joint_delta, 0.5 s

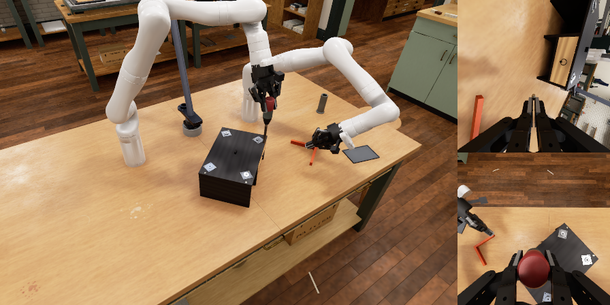R joints 41 30 -34 65 40 82 107, 446 101 373, 43 0 -90, 1 -100 0, 35. L joints -21 62 -23 56 -9 103 43, 523 302 151, -55 -51 -66, -39 -54 74, 2. Camera 1112 -519 932, -62 42 -66, 54 84 2

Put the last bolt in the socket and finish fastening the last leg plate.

R500500500499500501501490 L499569369478504533794499
